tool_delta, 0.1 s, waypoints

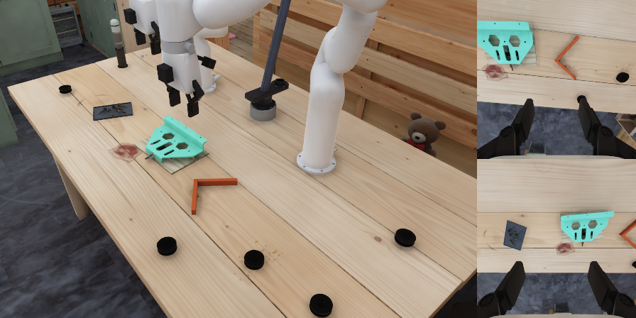R -285 491 1207, 0 100 0, 63 0 -78, 89. L -141 519 892, 1 100 0, 71 0 -71, 66. Camera 810, 0 62 79, 100 0 0

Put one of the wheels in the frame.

R500500500 L464525532500499499500
